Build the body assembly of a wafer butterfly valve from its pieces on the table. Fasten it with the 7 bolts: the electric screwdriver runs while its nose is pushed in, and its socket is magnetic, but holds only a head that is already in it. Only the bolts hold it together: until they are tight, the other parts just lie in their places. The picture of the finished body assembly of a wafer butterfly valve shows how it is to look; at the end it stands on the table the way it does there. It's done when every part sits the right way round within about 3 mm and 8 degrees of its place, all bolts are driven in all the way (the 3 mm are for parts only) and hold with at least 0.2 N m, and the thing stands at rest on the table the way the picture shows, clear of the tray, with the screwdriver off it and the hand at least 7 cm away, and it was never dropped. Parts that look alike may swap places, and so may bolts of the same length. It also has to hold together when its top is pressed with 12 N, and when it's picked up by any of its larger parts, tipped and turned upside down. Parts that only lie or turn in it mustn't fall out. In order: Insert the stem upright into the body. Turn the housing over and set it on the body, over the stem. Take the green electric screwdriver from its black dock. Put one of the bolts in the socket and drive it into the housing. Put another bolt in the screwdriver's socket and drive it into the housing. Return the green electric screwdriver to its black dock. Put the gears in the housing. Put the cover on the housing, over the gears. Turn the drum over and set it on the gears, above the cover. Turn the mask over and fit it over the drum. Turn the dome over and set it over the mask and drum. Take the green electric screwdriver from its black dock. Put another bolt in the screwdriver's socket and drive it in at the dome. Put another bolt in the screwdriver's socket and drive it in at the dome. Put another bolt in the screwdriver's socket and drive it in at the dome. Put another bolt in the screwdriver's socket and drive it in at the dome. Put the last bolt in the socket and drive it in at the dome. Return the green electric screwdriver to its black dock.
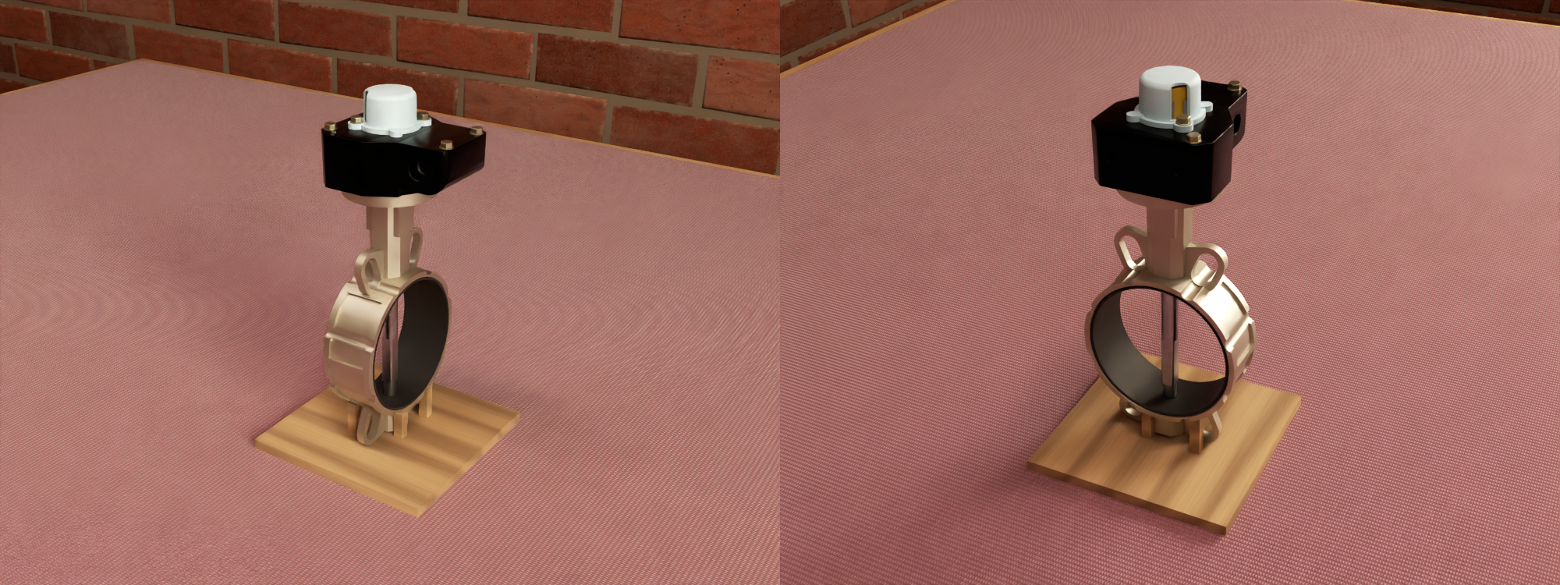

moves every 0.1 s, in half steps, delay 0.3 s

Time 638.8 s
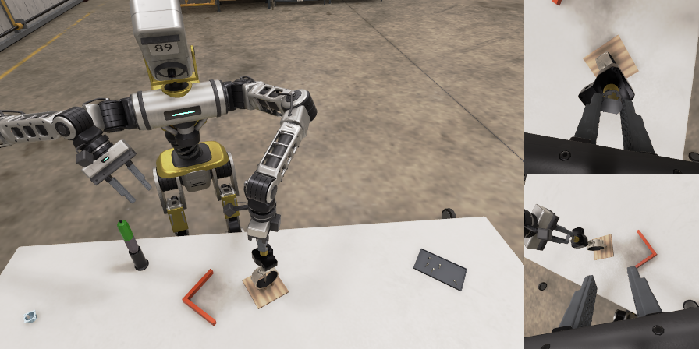C541 R422634387555580475424536447038e324606420 L496681383500600500527500596024e522610448

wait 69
L500502500496496505500
L501504502493490510500
L502504503491488514500
L504504502491490514500
L501504502492490513500
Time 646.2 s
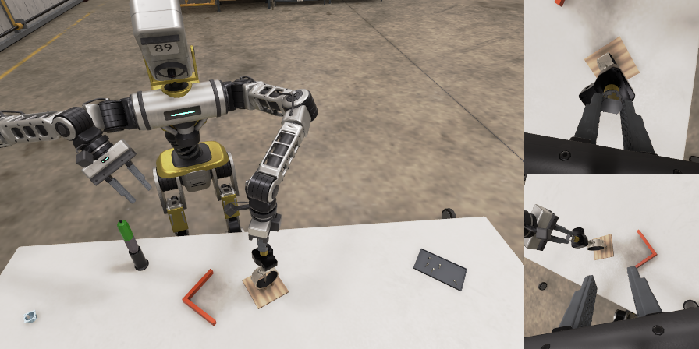C541 R422634387555580476424537447038e324606420 L496681383497600498525502597024e523610449

L501506502494490512500
L501506502496494508500
L500506500
L499504498
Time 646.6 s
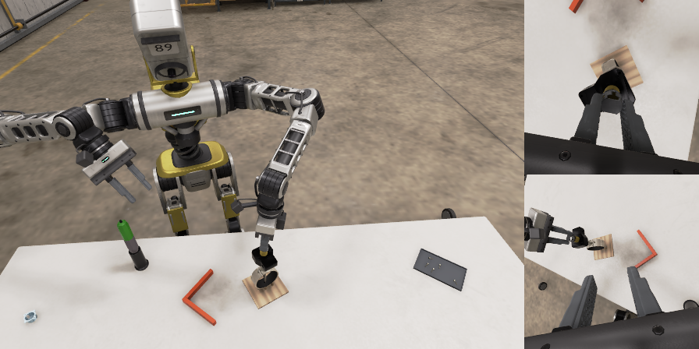C541 R422634387555580476424537447038e324606420 L496682384487599491516511598024e529611453

L500504500
L500502500
hold
L496500498
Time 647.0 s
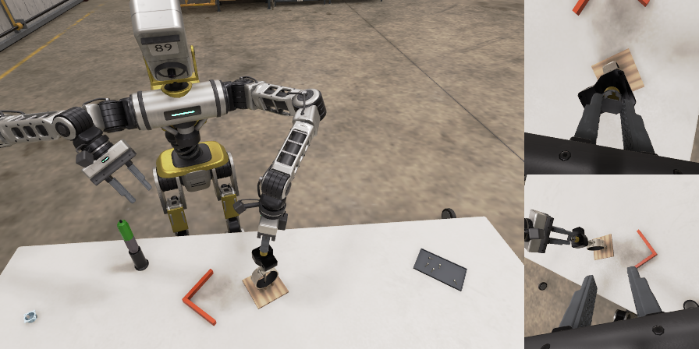C541 R422634387555580476424537447038e324606420 L496683384485598490514512598024e530613455

hold
L496500498500500497500
L498500497502500496500
L499502498507500492500
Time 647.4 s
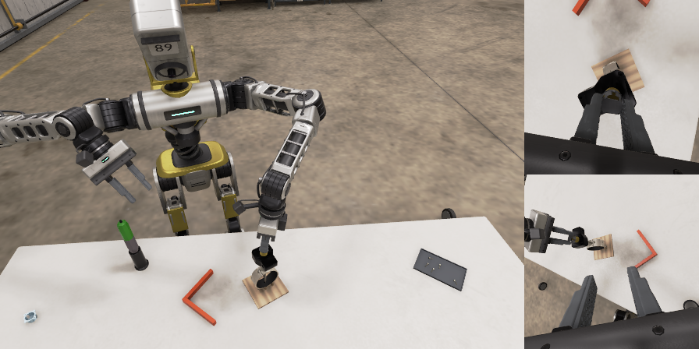C541 R422634387555580476424536447038e324606420 L496684384485598490514512598024e530613454

L500504500510500487500
L500504500512500483500
L502502499512500483500
L500502500507500490500
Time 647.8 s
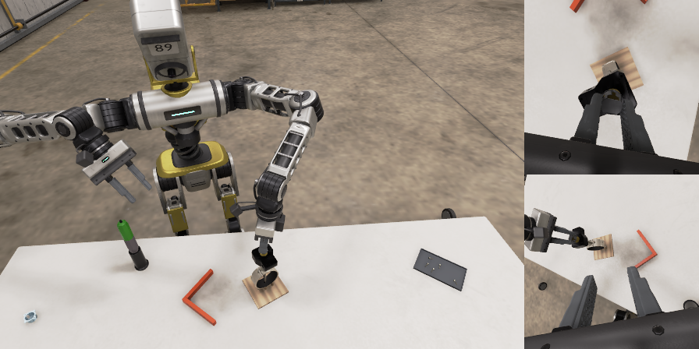C541 R422634387555580476424536447038e324606420 L495684383491599495514507599024e526612451

hold
hold
hold
hold
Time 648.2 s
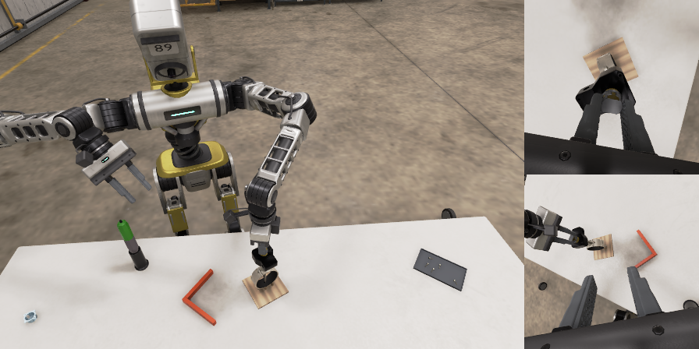C541 R422634387555580476424536447038e324606420 L495685383499600500515500599024e522612448

hold
L500502500
L502506499
L502510499
L500512500
L500510503
